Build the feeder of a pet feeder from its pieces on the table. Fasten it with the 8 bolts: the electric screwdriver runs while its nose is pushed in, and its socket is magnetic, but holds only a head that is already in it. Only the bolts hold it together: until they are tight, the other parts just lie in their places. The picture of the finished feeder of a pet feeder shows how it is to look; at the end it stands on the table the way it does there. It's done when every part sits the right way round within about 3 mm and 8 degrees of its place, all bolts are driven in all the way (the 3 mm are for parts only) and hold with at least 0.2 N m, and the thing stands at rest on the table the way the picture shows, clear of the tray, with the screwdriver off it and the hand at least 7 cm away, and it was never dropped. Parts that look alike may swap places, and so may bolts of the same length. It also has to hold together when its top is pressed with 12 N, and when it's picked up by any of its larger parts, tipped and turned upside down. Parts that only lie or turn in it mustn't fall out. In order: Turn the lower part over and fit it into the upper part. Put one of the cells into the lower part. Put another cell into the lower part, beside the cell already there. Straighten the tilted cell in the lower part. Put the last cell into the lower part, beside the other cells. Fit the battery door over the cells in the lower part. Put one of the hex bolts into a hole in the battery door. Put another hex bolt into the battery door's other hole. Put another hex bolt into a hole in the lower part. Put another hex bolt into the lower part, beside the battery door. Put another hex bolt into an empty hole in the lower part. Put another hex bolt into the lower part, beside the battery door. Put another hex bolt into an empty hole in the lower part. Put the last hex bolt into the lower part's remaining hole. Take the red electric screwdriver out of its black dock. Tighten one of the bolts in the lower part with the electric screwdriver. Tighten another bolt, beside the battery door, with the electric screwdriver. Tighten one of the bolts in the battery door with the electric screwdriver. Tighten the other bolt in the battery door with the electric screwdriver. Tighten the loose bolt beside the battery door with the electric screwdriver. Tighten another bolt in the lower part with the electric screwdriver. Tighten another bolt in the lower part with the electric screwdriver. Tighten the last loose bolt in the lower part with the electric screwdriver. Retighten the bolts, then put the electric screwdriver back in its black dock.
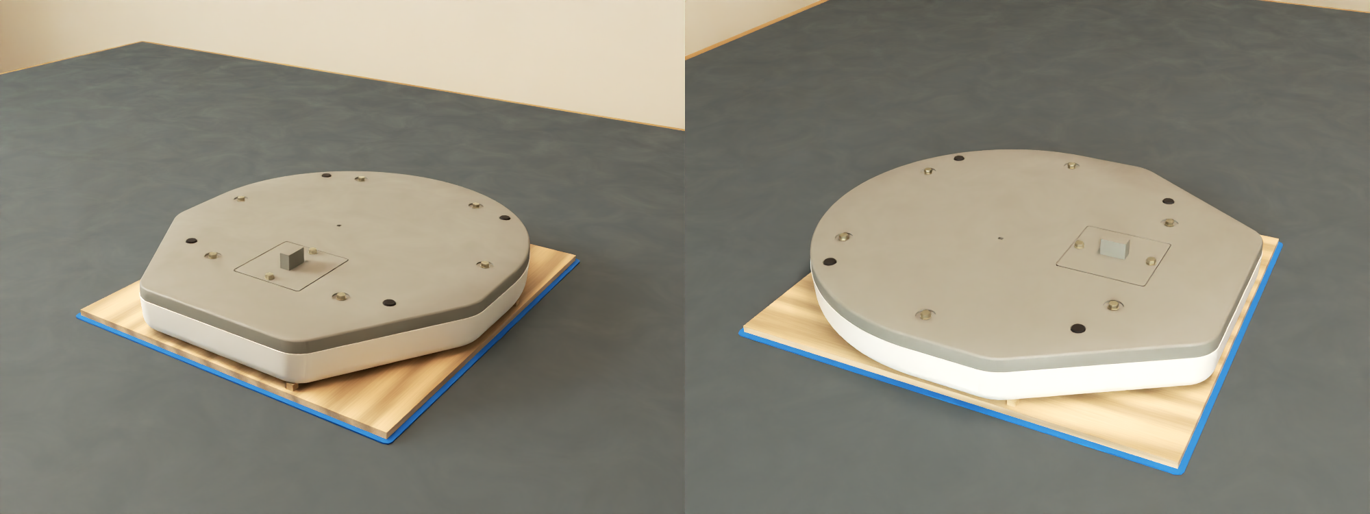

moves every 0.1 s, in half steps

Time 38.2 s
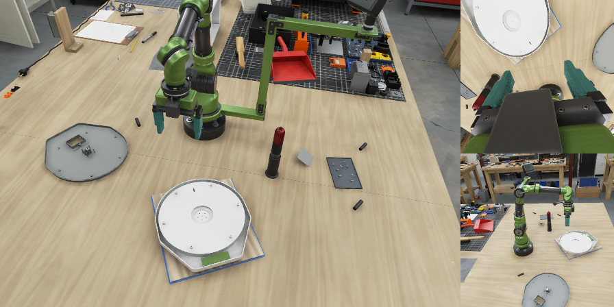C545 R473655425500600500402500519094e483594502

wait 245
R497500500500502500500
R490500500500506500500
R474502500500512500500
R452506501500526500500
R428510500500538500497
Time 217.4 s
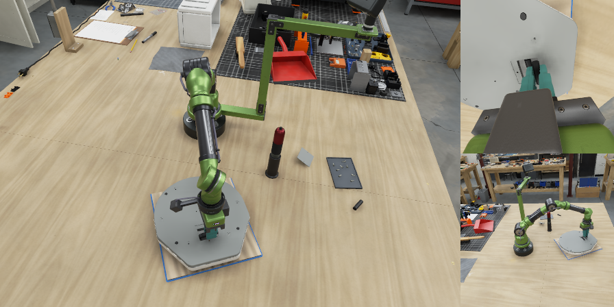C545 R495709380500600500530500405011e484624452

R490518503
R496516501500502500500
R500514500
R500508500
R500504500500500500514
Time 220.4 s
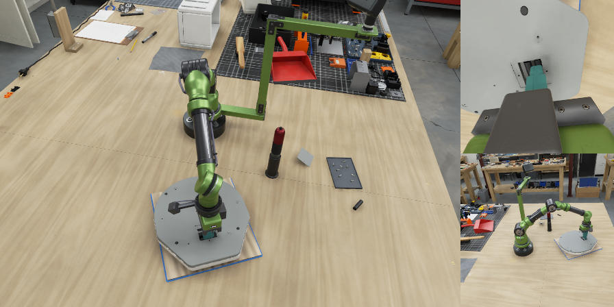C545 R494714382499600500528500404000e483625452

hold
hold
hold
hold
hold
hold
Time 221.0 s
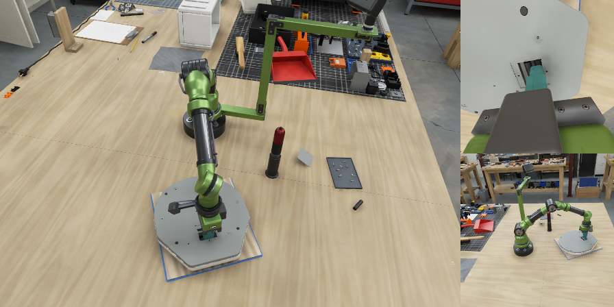C545 R494714382499600500528500404000e483625452

hold
hold
R500498500
R499494498
R497492503
R495494512
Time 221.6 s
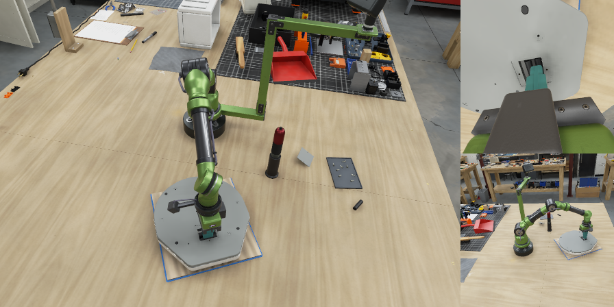C545 R493713382499600500528500404000e483624452

R494498518
R494502518
R496502514
R498504507
R498506501
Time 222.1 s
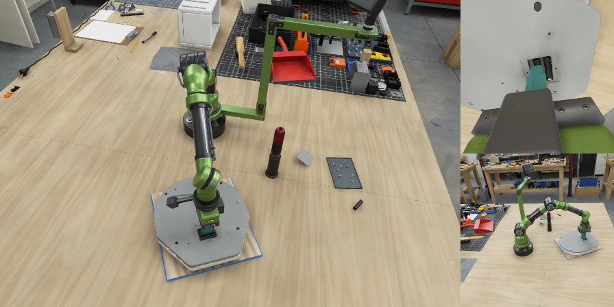C545 R492713386499600500528500404000e482621455

R500506497
R502504496
R502504496
R503502495
R503502495
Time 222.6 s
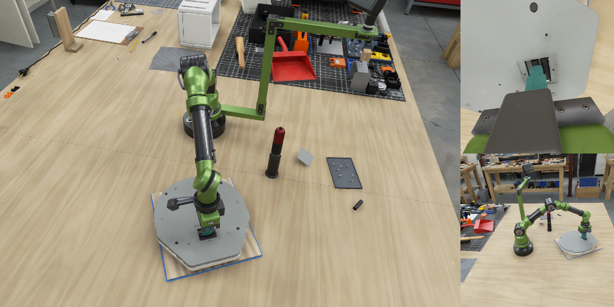C545 R493714384499600500528500404000e482622454

R503502495
R502498496
R500496497
R502494499
hold
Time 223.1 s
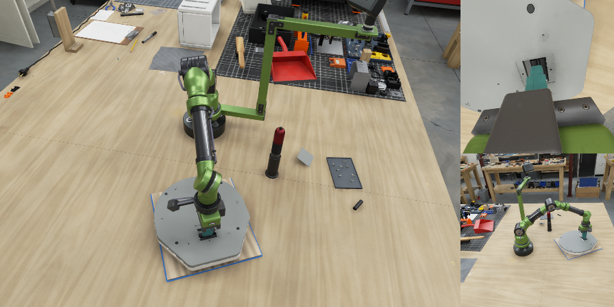C545 R493713384499600500528500404000e483623453

hold
R500498500
hold
hold
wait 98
R500496500
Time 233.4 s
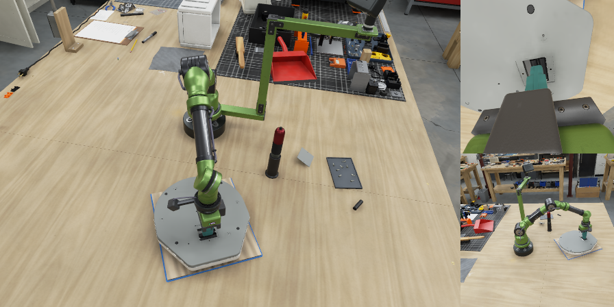C545 R493713384499600500528500404000e483623453

R500490500500502500500
R510480500500508500500
R524472498500516503514
R550468495501532504507
R573470494502548506509
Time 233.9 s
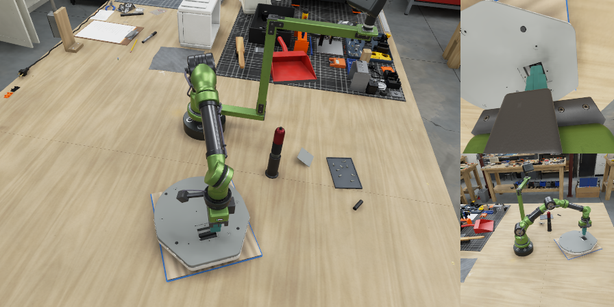C545 R501706383497600501510501401000e487622454

R590478496505560506500
R600486498506566508506
R603490503508568506500
R606490509508568506512
R606494516509566505500
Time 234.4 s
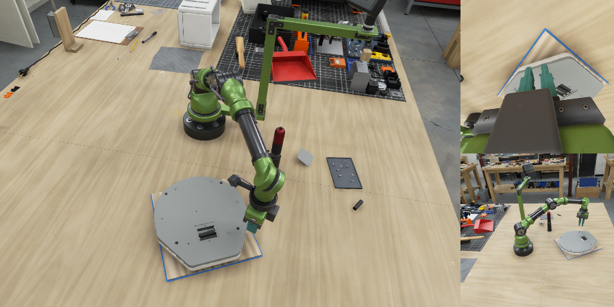C545 R528702383494599510450506413016e505632450

R608498525508566504504
R605500533510566502500
R601500538511566501503
R600504542510566500500
R601506547509566498504
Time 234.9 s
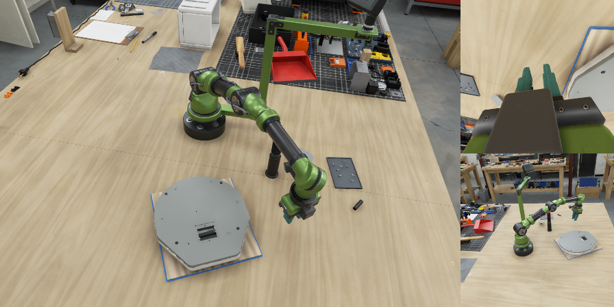C545 R557703393502598521409511459027e519644450

R601506547510564497500
R601510544510564497503
R601512541509562495500
R603514540508560494504
R603518537506560492500
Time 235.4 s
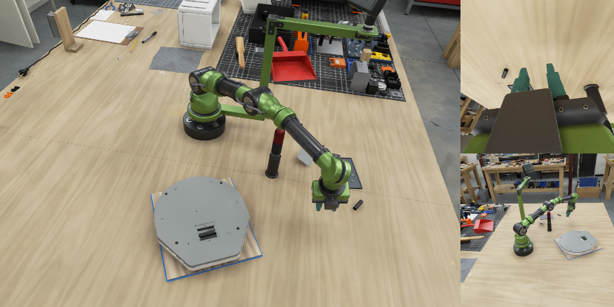C545 R584706404519595523403516517034e527647454

R602520536506560492503
R599522538505558491500
R595528543504556492500
R584526545502550493500
R569524539502544493503
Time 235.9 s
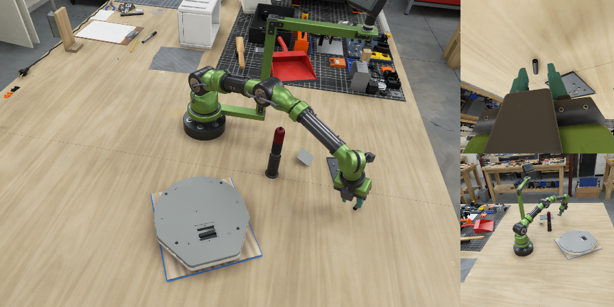C545 R609713415535593513424520562040e536644462

R546516527501530494500
R525508515499518496500
R512504505e497496500
hold
R499500498500500500500
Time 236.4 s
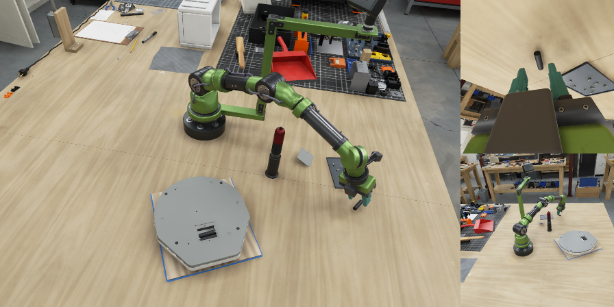C545 R615715418538592509433521571040e537642465

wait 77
R500500500500500500503
R500502500498500504500
R503506500494502508489
R505512503486504517500e521512516
R507520505477504529481
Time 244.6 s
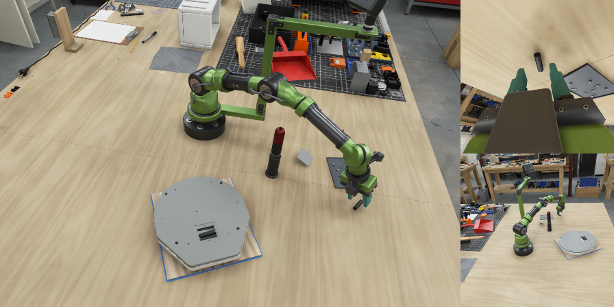C545 R615716418532595503432520571040e540643467

R507524505476504530500e533534525
R507524505478504526496e523536512
R504520499484504516500
R502518499492502506500
R499514498e498510494
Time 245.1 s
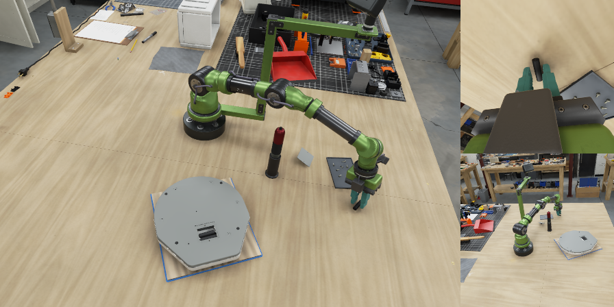C545 R616722419513598487431518570022e546651470

R500508500500500500478
R502504499500500500500
R500502500
hold
hold
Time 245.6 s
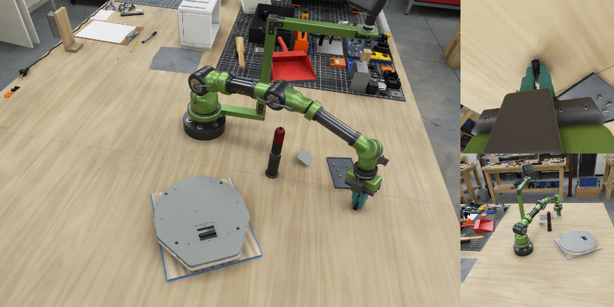C545 R616723419513598487431518570011e545652469

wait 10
R500496500
R500488500e495498494
R497470497
R488458489500502500500e485480489
R471454477501504502500
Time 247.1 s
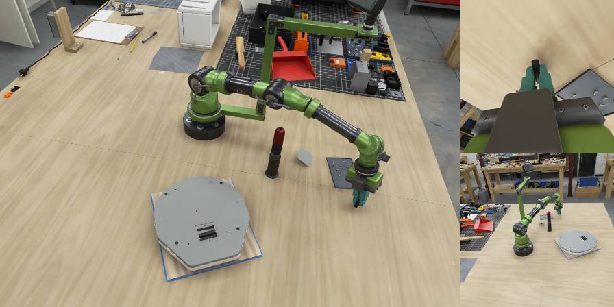C545 R615717418513598487431518570011e543649468

R452458464501506502500
R434464451501508502500
R422472445503510503500
R413476445504510502500
R410480447503510503500
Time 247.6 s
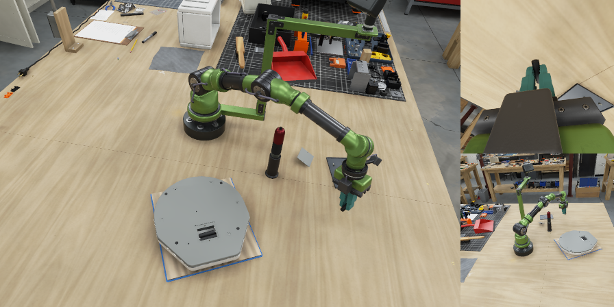C545 R597708406510599488436516576011e532638462

R407480450503510503500
R407482452504510505500
R405484454505510503500
R403488458504512502500
R401490462503512503500
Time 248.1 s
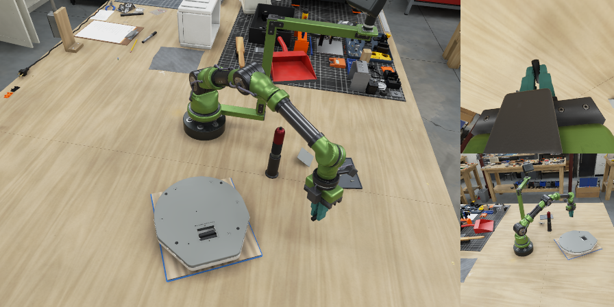C545 R574704394507599490443512581011e519630457

R400490466503510503500
R397492468504510502500
R396496471504512502500
R399500477504512505500
R398502483504512505500
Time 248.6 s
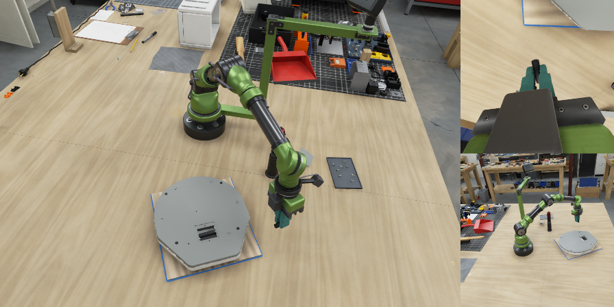C545 R543702386504600493453508588011e506624456

R396502490504512502500e446482498
R394504494504512502500
R395506498504512502500
R396510503505512503500
R397512504504512502500
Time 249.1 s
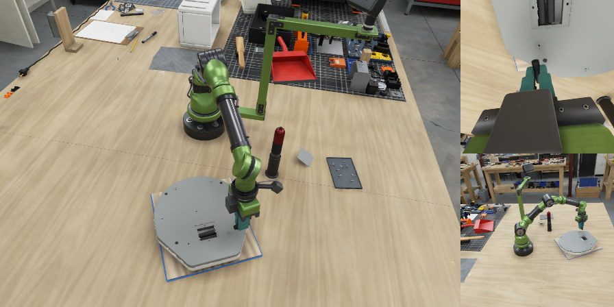C545 R515704385501600497463504593011e492619457

R403516507504512502500
R411518508504510502500
R427516508504508502500
R454512507
R475506505501502502500
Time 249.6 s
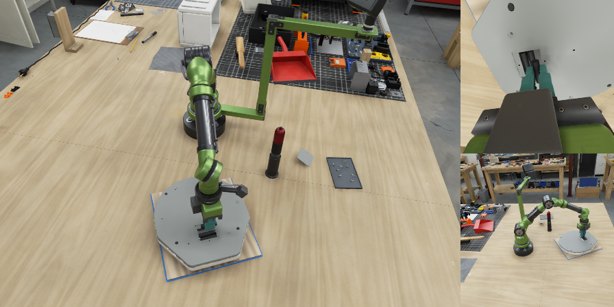C545 R494708387500600500470500596011e484618457

R490502500
hold
R500500500
hold
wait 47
R500504500
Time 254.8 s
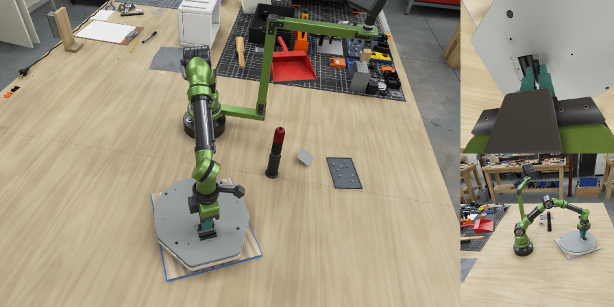C545 R492708387500600500471500596011e484618457

R500510500
R500516500
R500518500
R499516498
R499514498
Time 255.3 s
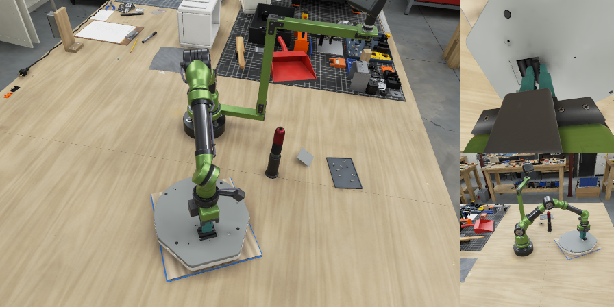C545 R492712387500600500471500596011e484619456

R499510498
R500506500500502500514
R500502500499502498506
R500500500
hold
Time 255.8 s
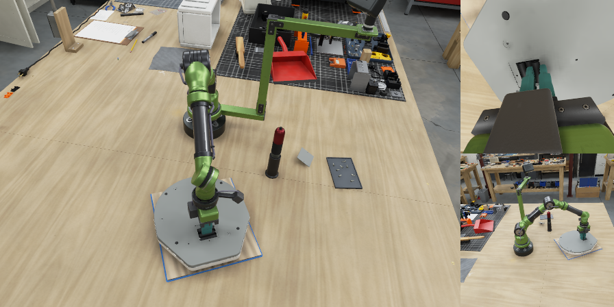C545 R492714387500600499472501596011e484620456

hold
hold
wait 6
R500496500
R500490503501500502490
R500486500
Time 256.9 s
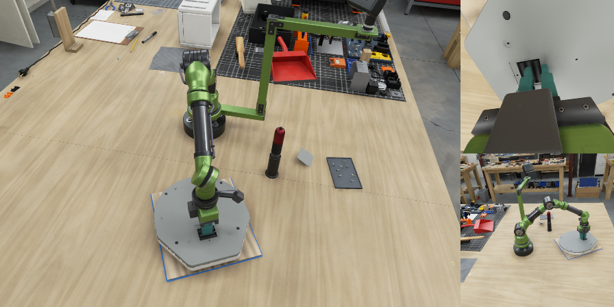C545 R492713387500600500472500596017e484619456

R502488496
R502494496
hold
hold
R502500499500498500495
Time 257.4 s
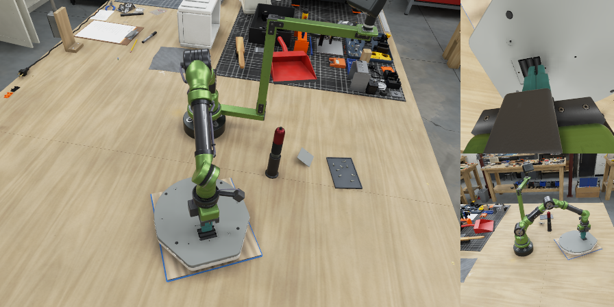C545 R492711387500600500472500596004e484619456

hold
R500502500
R499506498
R499510498
R500510500
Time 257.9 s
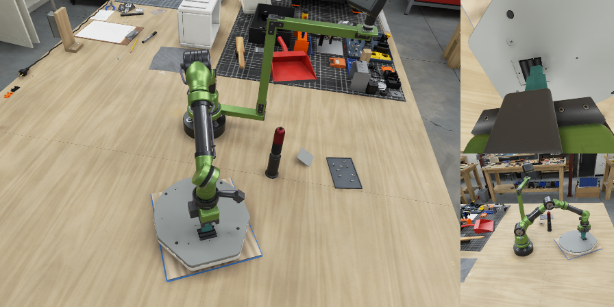C545 R492712386500600500471500596000e484620455

R500510500
R500508500
R500504500
hold
hold
R500500500
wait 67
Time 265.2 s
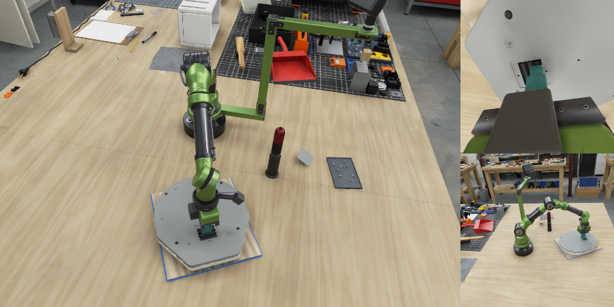C545 R492714386500600500471500596000e484621455

R500496500
R500488500
R503476500500496500500
R513470503500486497514
R529472507502468496507
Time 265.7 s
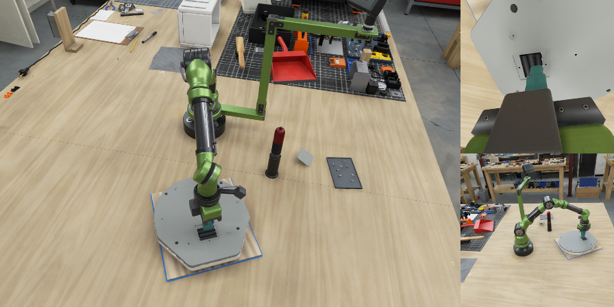C545 R494709386501600500466500594000e484619456

R544478513502452496509
R559486519503436495500
R569492524506426495505
R568496527505424496500e506504495
R564496528505422496504
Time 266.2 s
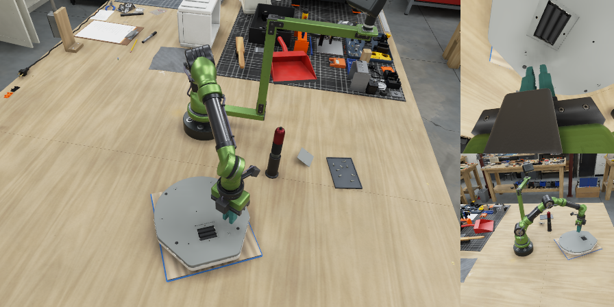C545 R511706392504600505415500553015e486618457

R561496527506422498500
R565496529507422499504
R564496530506422501500
R562496535506422501505
R562498537506422501500
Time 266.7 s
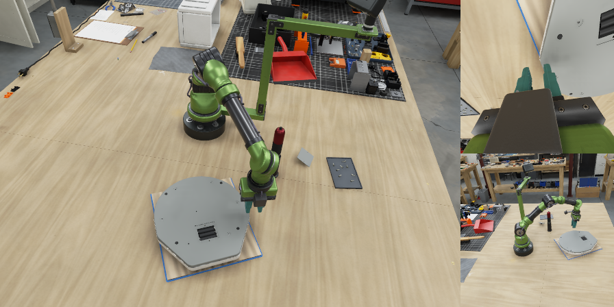C545 R526705400498599511401499489024e492620456

R559496537506422501504
R557494538504422502500
R557494538504422502504
R556496540503422503500
R554498541503422503504
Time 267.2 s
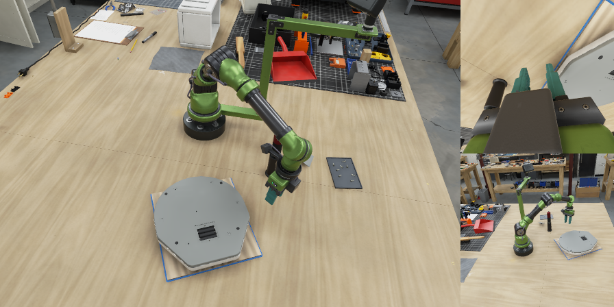C545 R544703411487599509440499420036e500620458

R553496542503422503500e523498509
R548496543501422504505
R546498543501422504500
R547500544500422503504
R544500547500424503500
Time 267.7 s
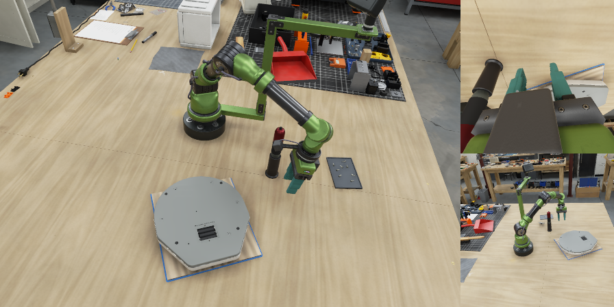C545 R557703423481598498509499400045e506618461

R542498551500424503504
R540498552500422503500
R536500550498422504505e506488516
R533498550498422504500
R531498550498422504504
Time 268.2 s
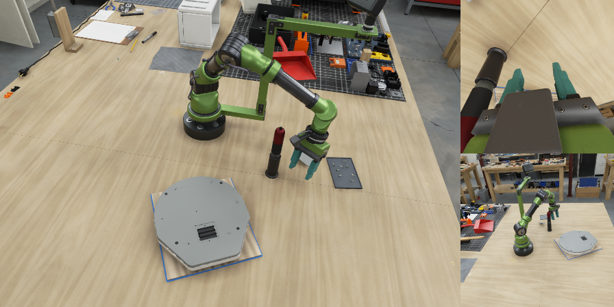C545 R567702436484597483574500433058e509614466

R528500550497424503500
R525502552496424501504
R522502555496422501500
R520502556494422502505e486484514
R516502557494424502500
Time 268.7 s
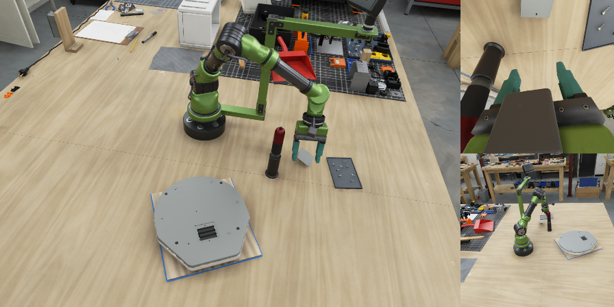C545 R574703451500596472600500500067e507609472

R512504555494424499504
R507504556496422498500
R504504549496432498500
R502502527496462498500
hold
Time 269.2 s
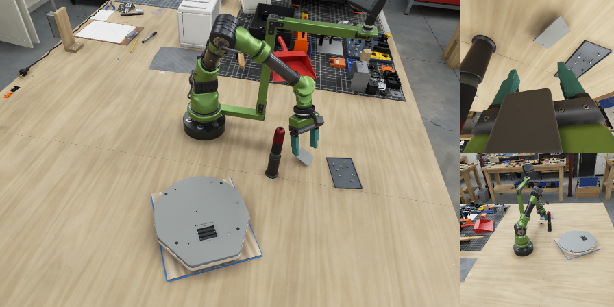C545 R575704462516595472586501551071e502606475

hold
hold
R501502502500498500504
R500502518499474498500
R499504542497444497508e475496498
R497504549495434497500
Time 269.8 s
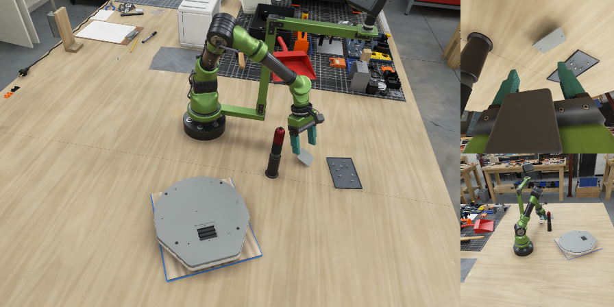C545 R575704466523594475574500568071e499605475

R495504548496438495500
R495504535497454497500
R497504521499474498500
R499502508500488497500
R500500503
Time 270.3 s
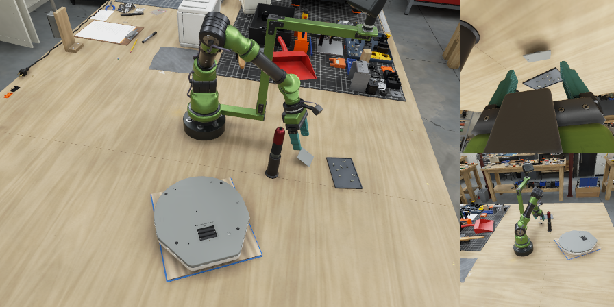C545 R574705474534593483545501589079e494604475

R500500500500500500500
hold
hold
hold
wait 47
R500506500
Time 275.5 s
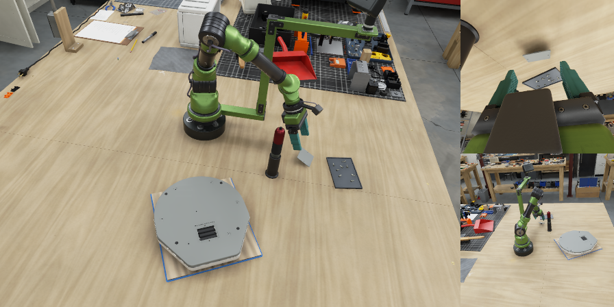C545 R575705474534593483545501589079e494604475

R502512499500500500497
R504524499500498500507
R506534498500498500504
R506540498
R506540498
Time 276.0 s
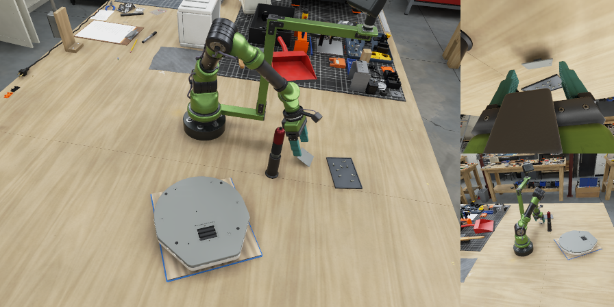C545 R576712474534593483544501590076e500607472

R507532496
R505522496
R503514497
R502508499
R502504499
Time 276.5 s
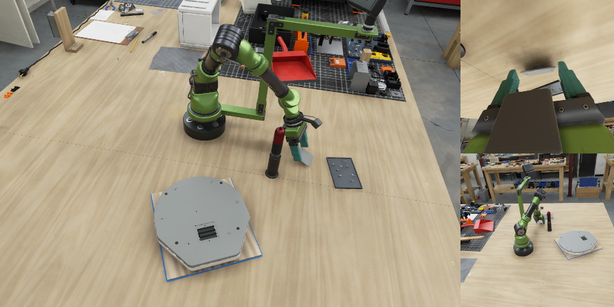C545 R577718473534593483544501590073e504610470

R502502499500500500503
hold
R500500500500500500484
hold
hold
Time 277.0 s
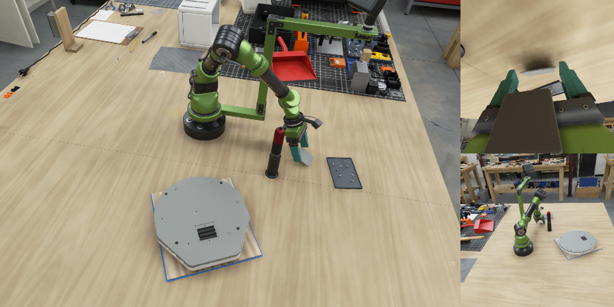C545 R577718473534593483544501590075e504610469

hold
hold
hold
hold
R500500500500500500496
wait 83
R500498500
R503494500
R507486499
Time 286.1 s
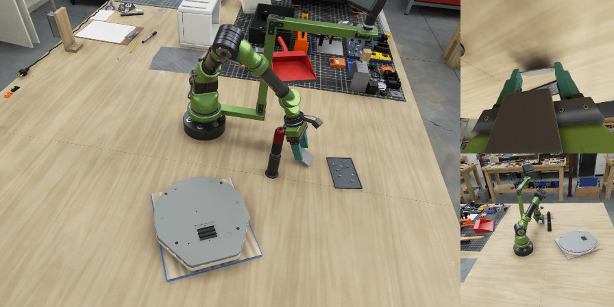C545 R577717473534593483544501590061e504610470

R513474497e487498497
R521464491
R534458482501504502500
R540456467501512502500
R538456448501524502500
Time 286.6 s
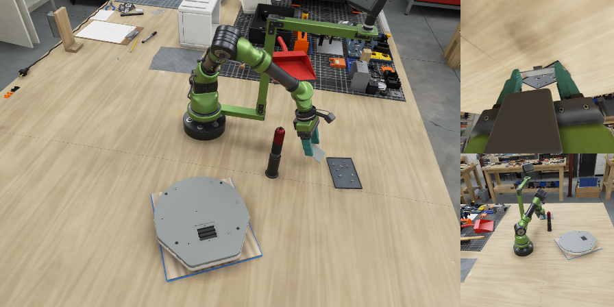C545 R585707467532593481550500587061e503610469

R524460428504538505500
R504464414506550508500
R486468408508556509500
R471474408512558511500
R456478409516556510500
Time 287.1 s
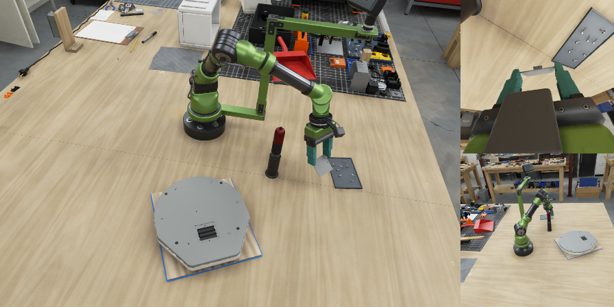C545 R582698444514597479584500554061e504612467

R443480415519556510500
R432482421522554511500
R428484427525552508500e473516473
R421488435528550506500
R415492443529550504500
